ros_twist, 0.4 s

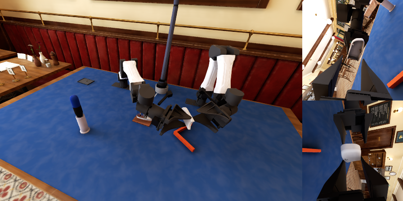R 474 231 184, 9 97 -24, 3 24 97, 44. L 429 265 191, 80 -60 0, -16 -21 -97, 55. Camera 900 226 560, -77 -26 -58, -35 94 4

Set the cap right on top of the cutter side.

right_twist: {linear: {x: -0.055, y: -0.164, z: 0.060}, angular: {x: -0.49, y: -0.86, z: 0.37}}
right_gripper: {position: 0.041}
left_twist: {linear: {x: -0.111, y: -0.002, z: 0.104}, angular: {x: -0.28, y: 0.55, z: 0.18}}
left_gripper: {position: 0.055}
